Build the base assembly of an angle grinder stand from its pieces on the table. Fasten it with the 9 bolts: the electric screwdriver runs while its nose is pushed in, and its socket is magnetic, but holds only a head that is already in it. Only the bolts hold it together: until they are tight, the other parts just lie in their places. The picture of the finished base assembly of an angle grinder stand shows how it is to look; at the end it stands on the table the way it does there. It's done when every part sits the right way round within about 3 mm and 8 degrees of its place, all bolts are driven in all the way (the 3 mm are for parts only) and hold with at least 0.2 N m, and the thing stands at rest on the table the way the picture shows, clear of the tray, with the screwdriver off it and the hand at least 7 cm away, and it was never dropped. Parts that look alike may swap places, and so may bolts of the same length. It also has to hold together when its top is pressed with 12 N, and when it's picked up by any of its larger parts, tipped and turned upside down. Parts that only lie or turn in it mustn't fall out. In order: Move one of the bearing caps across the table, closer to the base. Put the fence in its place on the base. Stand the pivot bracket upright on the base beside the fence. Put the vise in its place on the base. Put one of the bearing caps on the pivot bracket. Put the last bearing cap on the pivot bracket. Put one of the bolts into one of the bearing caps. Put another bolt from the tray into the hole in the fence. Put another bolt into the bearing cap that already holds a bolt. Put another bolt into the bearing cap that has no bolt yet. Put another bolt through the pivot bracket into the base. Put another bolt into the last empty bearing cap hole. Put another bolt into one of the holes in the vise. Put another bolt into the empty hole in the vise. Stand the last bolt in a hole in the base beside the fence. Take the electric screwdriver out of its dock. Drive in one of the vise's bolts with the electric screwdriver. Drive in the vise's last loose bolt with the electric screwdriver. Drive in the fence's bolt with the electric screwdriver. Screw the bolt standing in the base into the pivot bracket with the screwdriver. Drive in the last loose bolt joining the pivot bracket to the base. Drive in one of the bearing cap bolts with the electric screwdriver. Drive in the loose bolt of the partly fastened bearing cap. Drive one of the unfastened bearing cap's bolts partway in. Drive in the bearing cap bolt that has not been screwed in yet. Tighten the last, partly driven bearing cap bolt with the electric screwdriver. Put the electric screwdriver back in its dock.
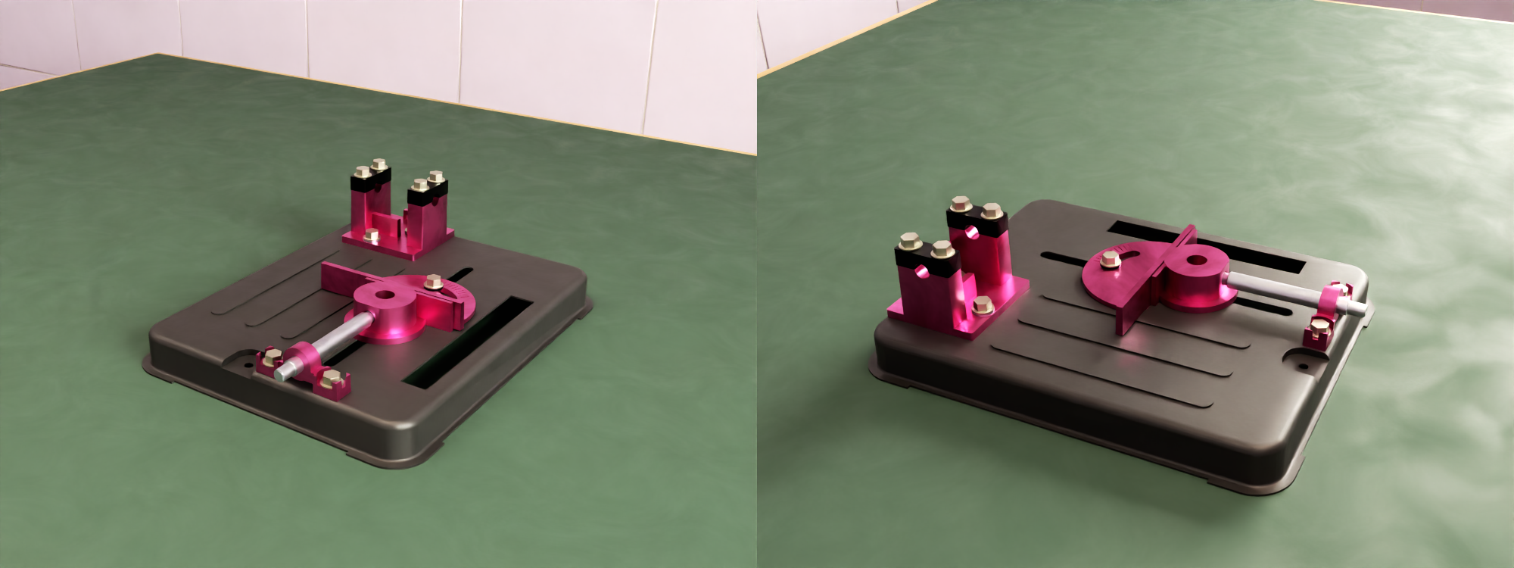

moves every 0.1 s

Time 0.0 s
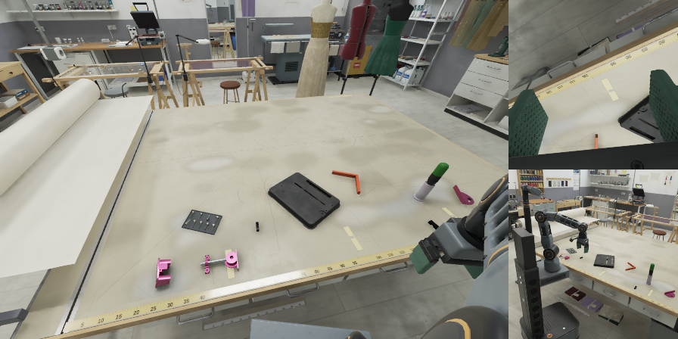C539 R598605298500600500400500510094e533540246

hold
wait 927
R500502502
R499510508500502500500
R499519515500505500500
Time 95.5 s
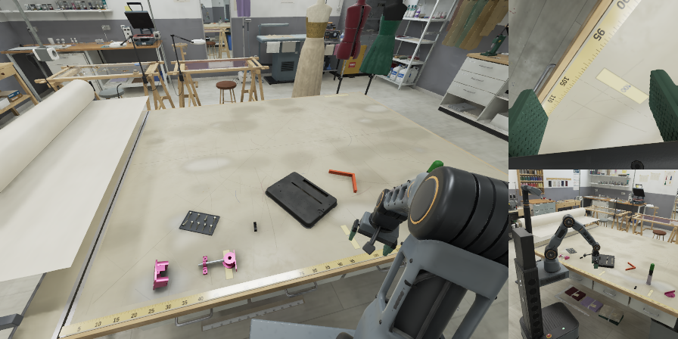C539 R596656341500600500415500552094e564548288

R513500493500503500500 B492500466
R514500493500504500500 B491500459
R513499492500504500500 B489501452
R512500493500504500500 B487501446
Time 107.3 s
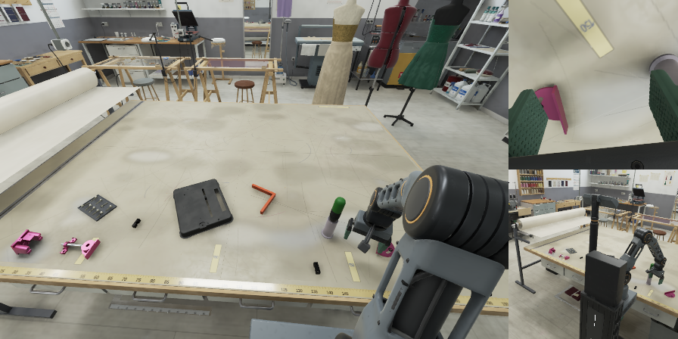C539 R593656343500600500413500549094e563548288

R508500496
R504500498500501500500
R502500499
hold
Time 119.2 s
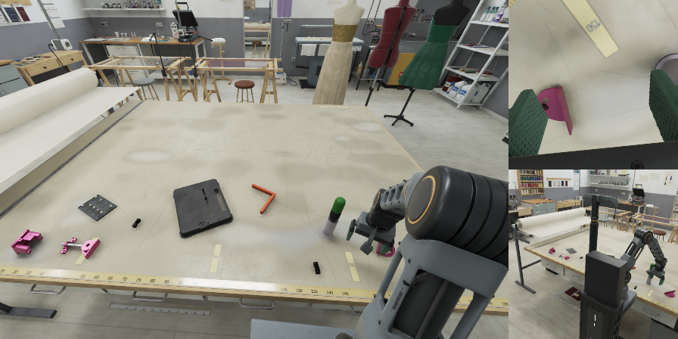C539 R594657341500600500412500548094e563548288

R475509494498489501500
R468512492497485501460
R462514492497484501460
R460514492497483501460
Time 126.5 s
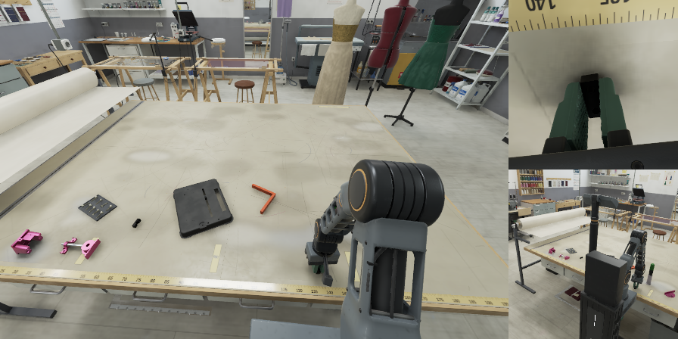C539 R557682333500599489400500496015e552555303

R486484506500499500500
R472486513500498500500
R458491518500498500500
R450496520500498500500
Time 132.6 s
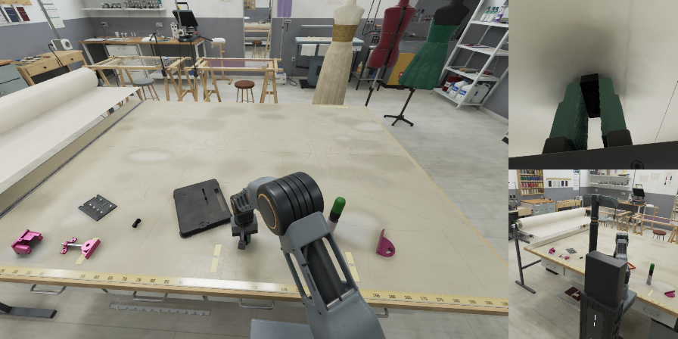C539 R492683360502599489401500485015e517571313

R500503500
R500500500
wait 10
R500500500500500500515
R500500500500500500509
hold
hold
hold
hold
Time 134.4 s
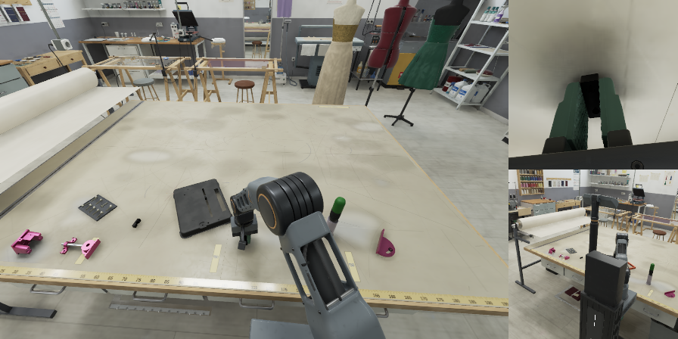C539 R492683360502599489401500485016e517571313

hold
hold
R500499500
R500493500
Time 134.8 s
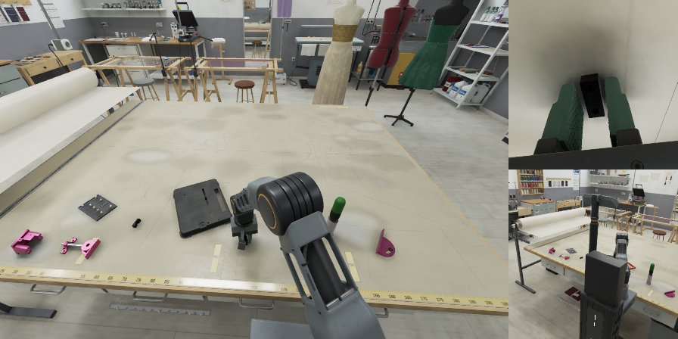C539 R492682360502599489401500485024e517571313

R499487501
R499488501
hold
hold
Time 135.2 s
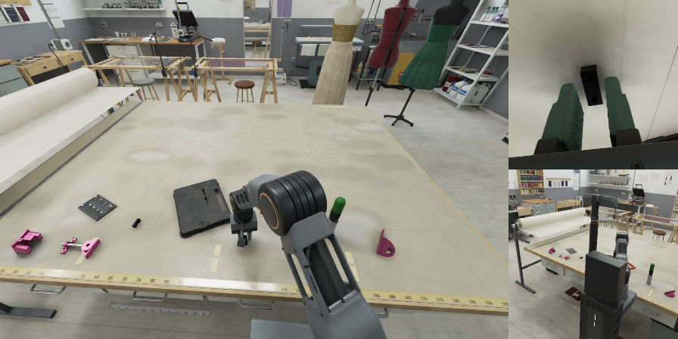C539 R492679361502599489401500485024e517569312

hold
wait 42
R504499499500500500495
R514497495500502500500
R526494491500505500500
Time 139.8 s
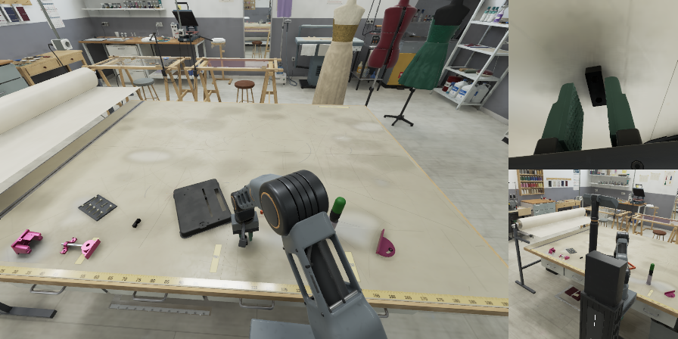C539 R494678360502599489401500486024e519568311

R539491486501507500505
R547489483501508500500
R551488481501509500500
R552489481501509500500
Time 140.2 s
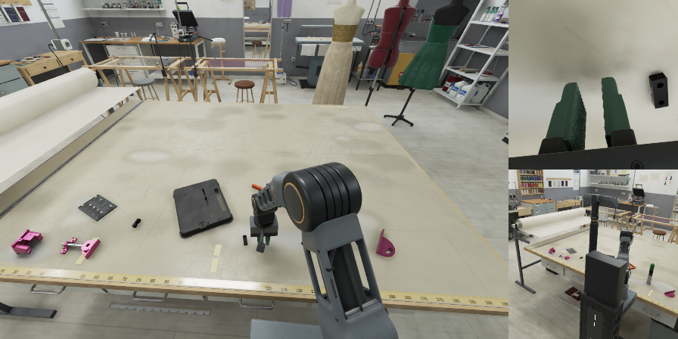C539 R512674353500600491400500497019e529559306

R553489481500509499500
R552488483500509499500
R552489485501510500500
R554491487501510500500
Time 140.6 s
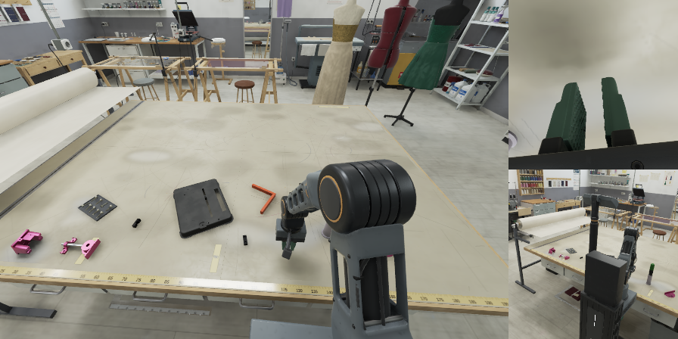C539 R534669346499600492401500510019e540552299

R555493489500510499500
R556494493500509499500
R556494496501509499500
R557496500501510499500
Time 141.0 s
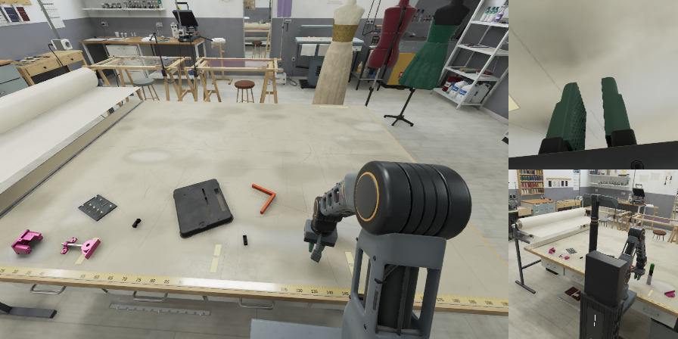C539 R554667342498600493402500522019e551549295

R557498505501510499500
R555500508500509499500
R555500511500509499500
R555500514501509500500
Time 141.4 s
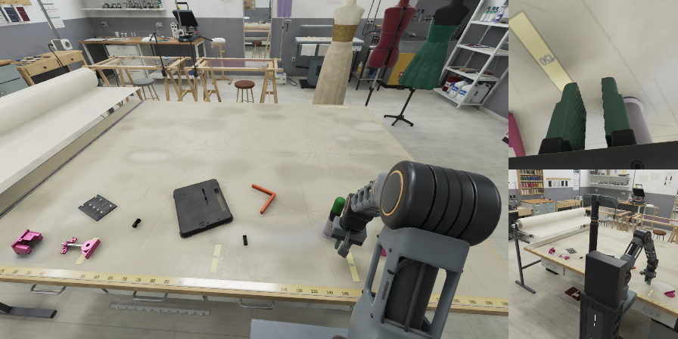C539 R577666344498600494407500536019e561552296

R554501515501509500500
R555502516501509499500
R556502518501509499500
R556503518501509499500
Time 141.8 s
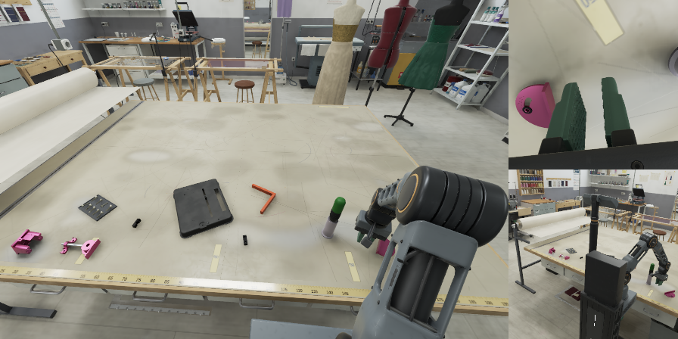C539 R600666350497600496412499547019e572558300

R554505517501509499500
R548509514501508499500
R535514510501505500500
R521515506500503500500
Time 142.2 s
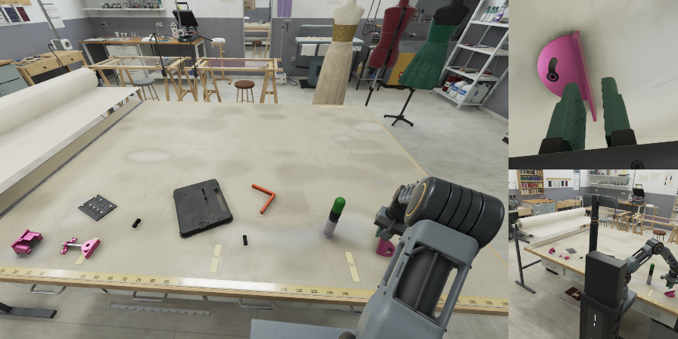C539 R621669356497600498418499558019e583568305

R509509503
R502503501
hold
hold
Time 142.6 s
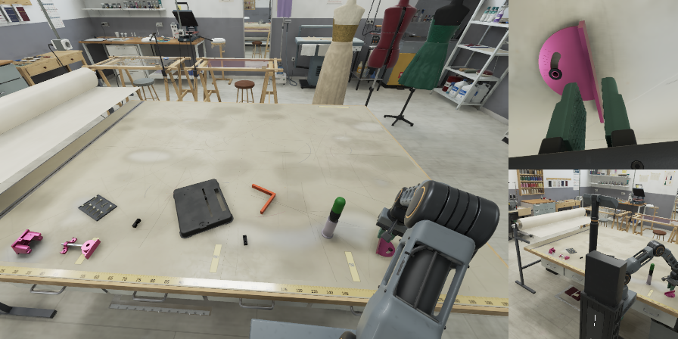C539 R625673357497600497419499559019e584571306

hold
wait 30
R500501500
R500508499501500500500
R499516498502500500500
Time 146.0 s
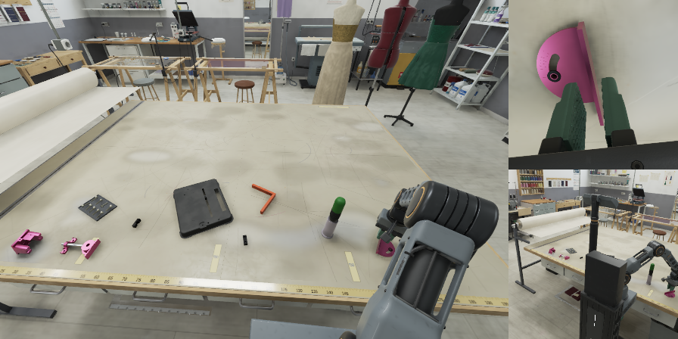C539 R625675357497600498419498559019e585571306

R499518498502500500500
R500516499
R500513499
R500509499
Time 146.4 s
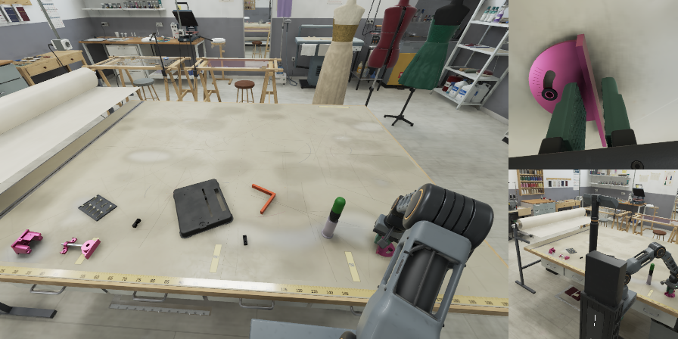C539 R624681356497600500419498559019e586574307

hold
R500501500
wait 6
R500500500500500500481
hold
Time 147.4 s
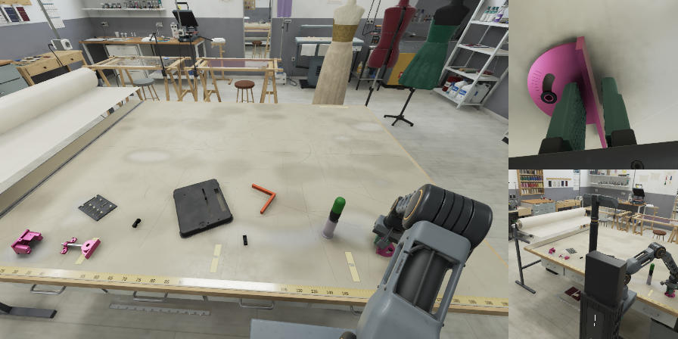C539 R624682356497600500419498559018e586575307

hold
hold
hold
hold
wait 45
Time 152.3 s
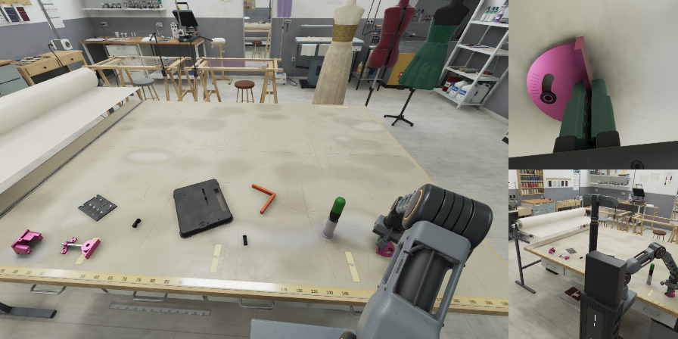C539 R624682356497600500419498559003e586575307

R499496500
R499490500
R492485496500498500500
R480484490500495500500
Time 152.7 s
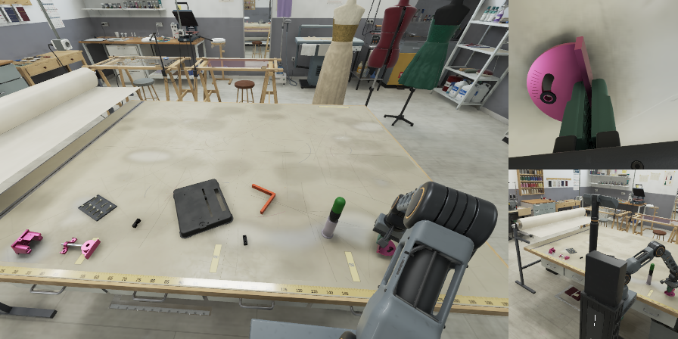C539 R622678355497600500418497557003e585572306

R467487483500492500500
R459489478500490500500
R455492475500489500500
R453495475499489501500
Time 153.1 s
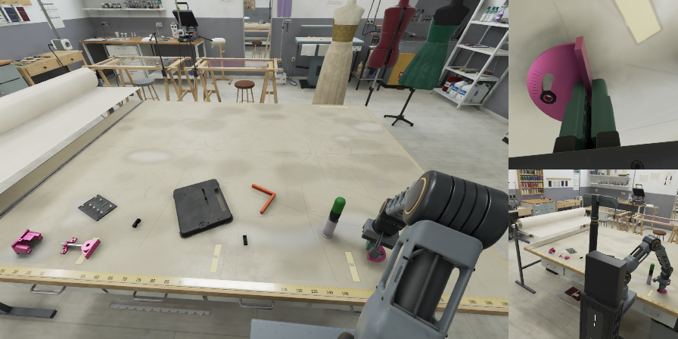C539 R605673346497600500411498545003e576561301

R453497475499488501500
R453497475500488500500
R453496475500488500500
R452497476499488501500
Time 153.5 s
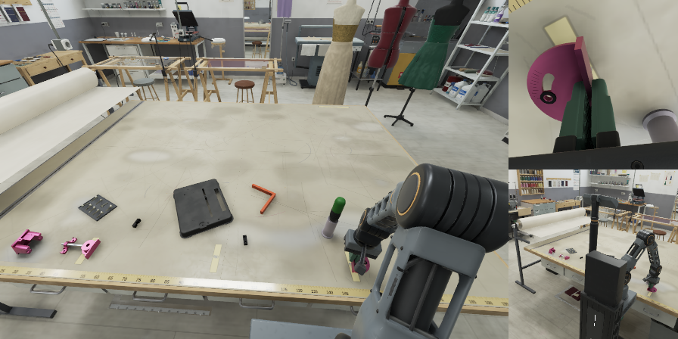C539 R585672336498600499404498529003e566552295

R450497480499487501500
R448497483500487500500
R446497487500486500500
R445497491500485501500
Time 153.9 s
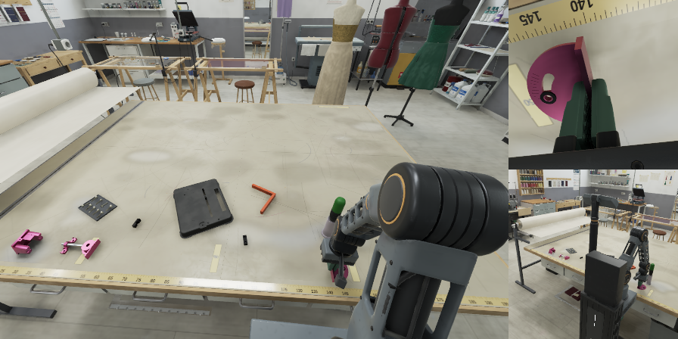C539 R563671329498600498400498509003e555547291

R445496496500485501500
R445496501500485501500
R445496506500485501500
R446496510500484501500
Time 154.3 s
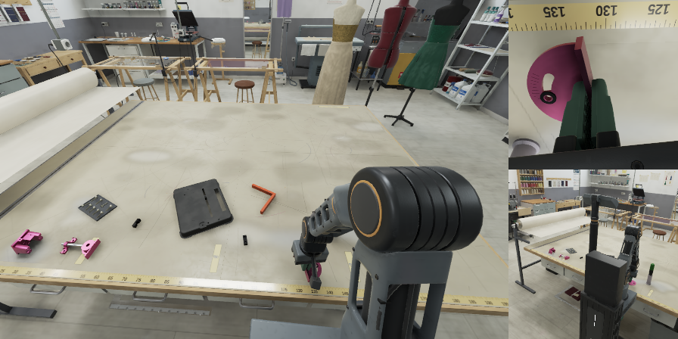C539 R540670330498600498401498488003e544546289

R446496513500484501500
R447497513500484501500
R454498512500487500500
R463498510500489500500
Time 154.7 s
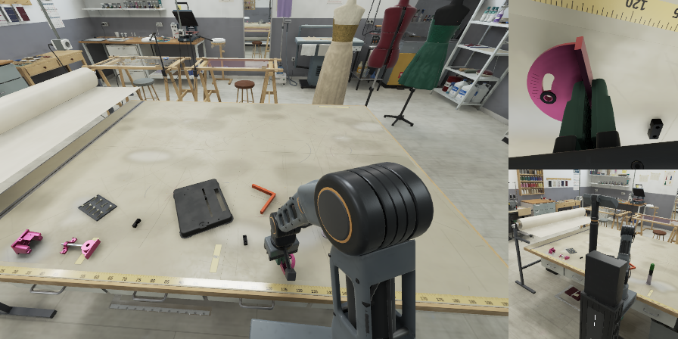C539 R520668335499600497406498467003e535547291

R477498507500493501500
R489499504
hold
hold
hold
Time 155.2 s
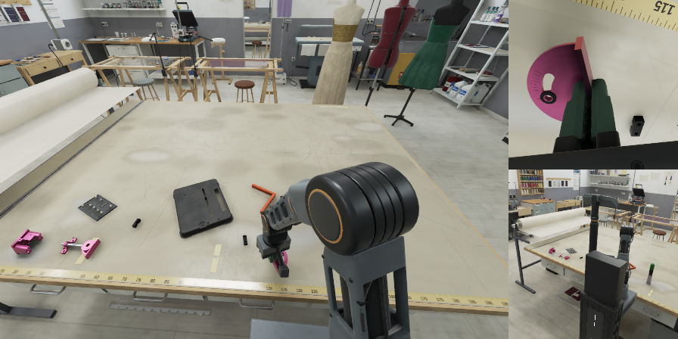C539 R516668336498600497407497463003e532548292

hold
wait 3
B499500504
R497500499500499500500 B498500510
R493499498500498500500 B497500518
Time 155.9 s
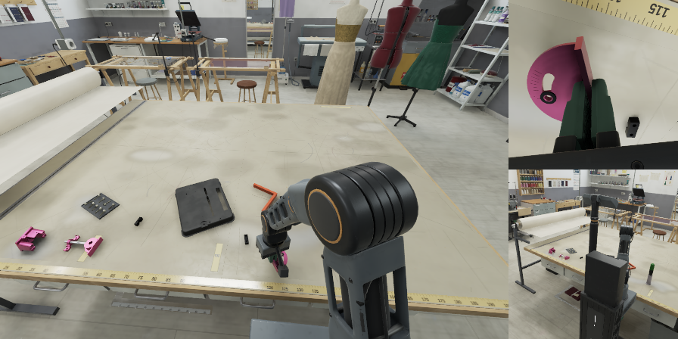C539 R515668336498600497407497462003e532548292

R490499497500497500500 B495500525
R490500497500497500500 B493500531
R490500496500497500500 B492500538
R490500496500497500500 B491500544
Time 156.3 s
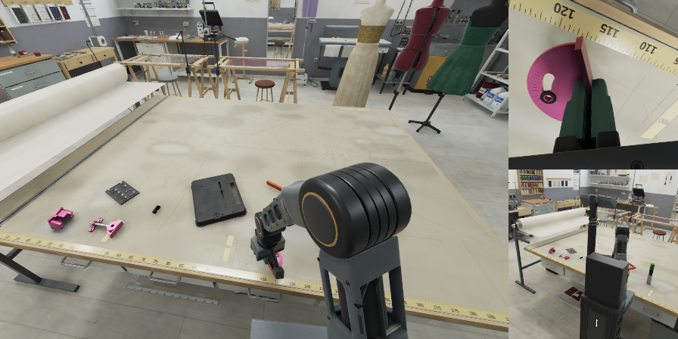C539 R511668334498600497409497458003e531548292

R490499497500497500500 B490500550
R491499496500497500500 B489499555
R491500496500497500500 B488499561
R491500496500497500500 B487499565
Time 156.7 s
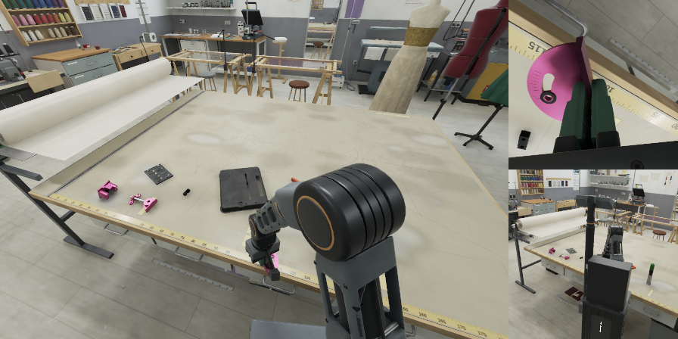C539 R507668333499600497411497454003e530549292

R492500497 B485499569
R493499497500498500500 B484499573
R494499497500498500500 B484499578
R494499497500498500500 B484499581
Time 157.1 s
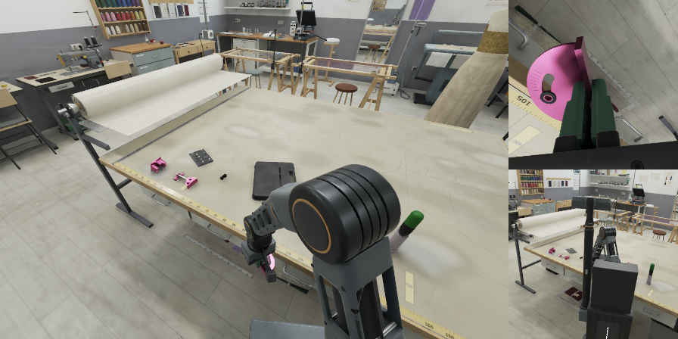C539 R504668332499600497412498452003e529549292

R494500498500498500500 B483499584
R495500497500498500500 B482498586
R496500498 B482498589
R497500498500499500500 B482498588
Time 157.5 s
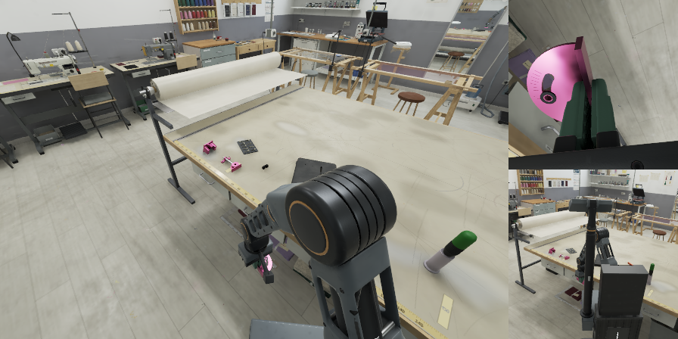C539 R502668331499600497413498450003e526549290

B482498587
B481498588
R500499500 B482498588
R501499500 B482498585
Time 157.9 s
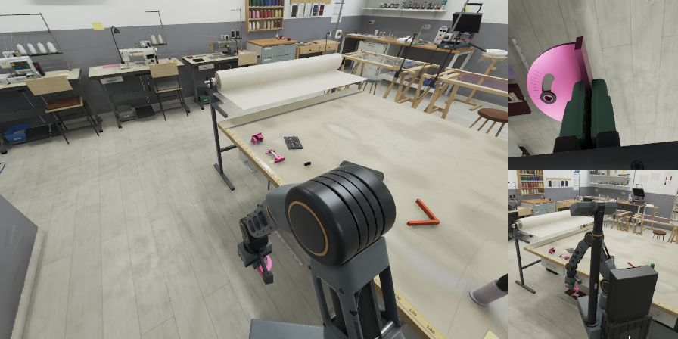C539 R502668331499600497414498449003e526549290

B482498585
R502500500 B483498583
R503500501500501500500 B484498580
R505500503 B484498577
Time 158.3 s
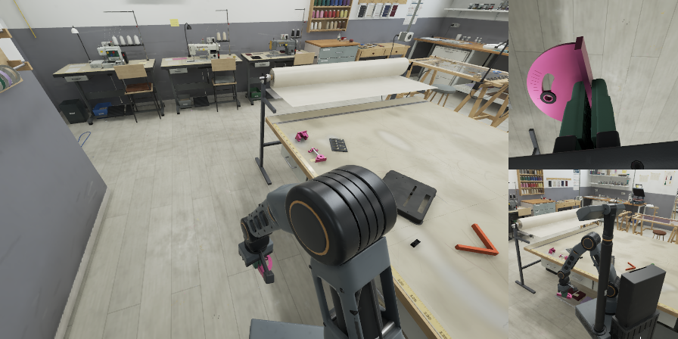C539 R502668331499600497413497450003e527549291

R505499502500502500500 B485498573
R505499502 B486499567
R507500503500502500500 B487499563
R508500503500502500500 B488499559
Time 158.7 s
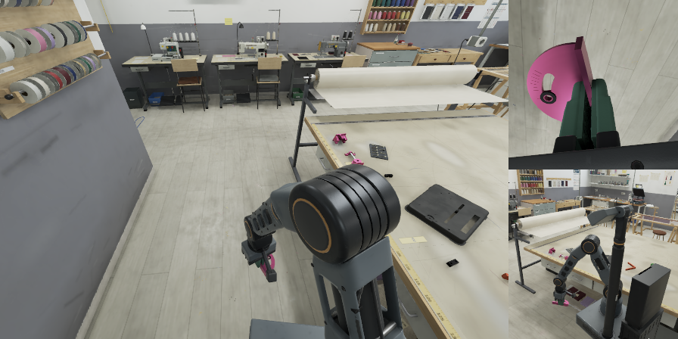C539 R505668332499600497412497452003e528549291

R507500503500502500500 B489499555
R507500503500502500500 B490499548
R508500503500503500500 B491499543
R509499503500503500500 B493499536
